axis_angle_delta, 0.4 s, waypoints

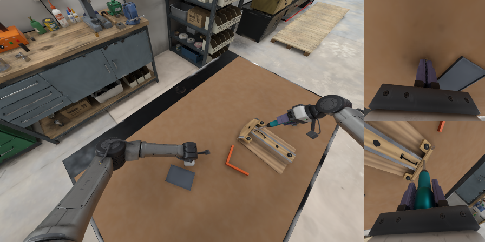R 535 -508 235, 15 38 -91, -3 92 38, 34. L 390 -40 20, 0 -2 -100, -100 0 0, 2. Base. Head 0 60. Camera 226 0 764, 50 0 -87, 0 -100 0

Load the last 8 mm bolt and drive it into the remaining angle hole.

right position: -1.7 6.0 2.2; rotation: -0.87 0.46 0.16 2.8; gripper: 0.0
left position: 0.1 0.3 2.1; rotation: -1.00 -0.01 0.00 14.9; gripper: 0.0
base: 0.0 0.0 0.0
